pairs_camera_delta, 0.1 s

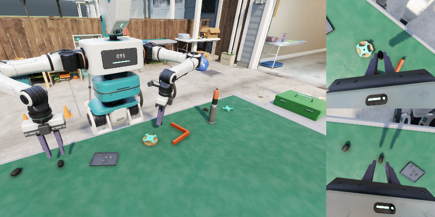R -446 185 701, -1 88 47, 88 -21 42, 36. L -20 70 910, -17 84 51, 27 -46 85, 20. Base. Camera 583, 2 -88 -48

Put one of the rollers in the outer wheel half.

R: position x=+0 y=+0 z=+0 | L: position x=-29 y=+21 z=-21 rotation rx=+0.4 ry=-3.8 rz=-0.8 grip=-6
